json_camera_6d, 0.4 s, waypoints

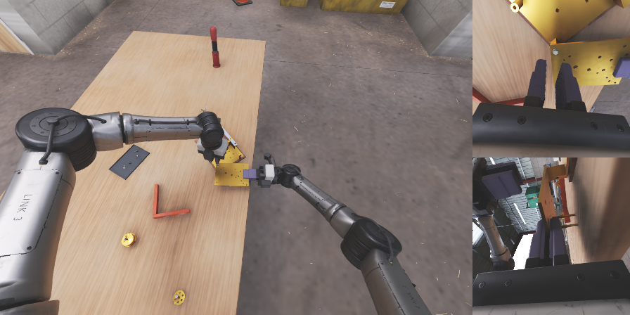R 39 68 733, -100 -3 1, 0 50 87, 3. L -81 0 699, 0 51 86, 96 25 -15, 16. Base. Head 8 60. Camera 708, 0 -50 -87
{"right": {"position": [0.039, 0.068, 0.733], "rotation": [0.031, -0.865, 0.501, -0.002, 0.501, 0.866], "gripper": 0.003}, "left": {"position": [-0.081, 0.000, 0.699], "rotation": [0.293, -0.823, 0.486, 0.956, 0.254, -0.147], "gripper": 0.016}, "base": [0.000, 0.000, 0.000], "head": [0.145, 1.045]}

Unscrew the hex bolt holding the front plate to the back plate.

{"right": {"position": [0.039, 0.069, 0.733], "rotation": [0.032, -0.868, 0.495, 0.000, 0.495, 0.869], "gripper": 0.000}, "left": {"position": [-0.072, 0.000, 0.713], "rotation": [0.307, -0.820, 0.483, 0.952, 0.265, -0.155], "gripper": 0.016}, "base": [0.000, 0.000, 0.000], "head": [0.145, 1.045]}
